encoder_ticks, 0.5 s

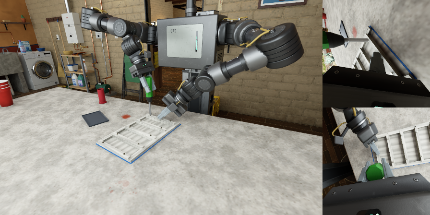R joints 104 21 -104 121 -50 1 104, 435 -10 156, 3 45 -89, 100 -6 0, 31. L joints 86 33 -123 123 -12 -24 -6, 440 43 31, 23 -67 -70, -23 66 -71, 0. Torso joints 653. Base. Camera 1031 457 388, -75 -52 -40, -56 83 -3
3237,2288,870,3420,1483,2064,3234,31,3030,2426,650,3445,1908,1774,1984,0,653,0,0,2048

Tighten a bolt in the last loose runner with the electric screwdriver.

3232,2287,868,3416,1484,2062,3229,0,3028,2421,650,3438,1906,1776,1985,0,652,0,0,2048
